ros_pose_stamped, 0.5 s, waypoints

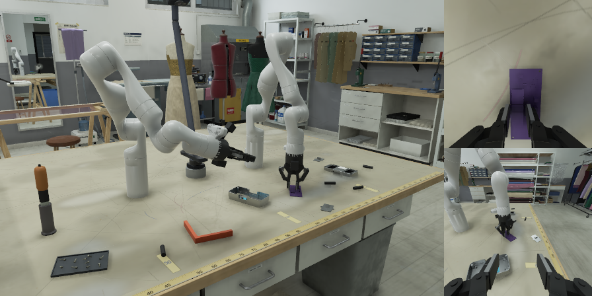R 505 -108 242, 0 93 -35, 100 0 0, 59. L 423 239 32, 0 0 -100, 70 71 0, 25. Camera 1424 -866 599, -78 56 -27, 58 81 0
right_pose: {position: {x: 0.5052, y: -0.1076, z: 0.2422}, orientation: {x: -0.581, y: -0.583, z: -0.401, w: 0.402}}
right_gripper: {position: 0.0594}
left_pose: {position: {x: 0.4234, y: 0.2388, z: 0.0324}, orientation: {x: 0.381, y: 0.925, z: 0.002, w: 0.000}}
left_gripper: {position: 0.0250}

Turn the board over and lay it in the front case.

right_pose: {position: {x: 0.5052, y: -0.1078, z: 0.2422}, orientation: {x: -0.581, y: -0.582, z: -0.401, w: 0.402}}
left_pose: {position: {x: 0.4228, y: 0.2390, z: 0.0282}, orientation: {x: 0.381, y: 0.925, z: 0.002, w: 0.001}}
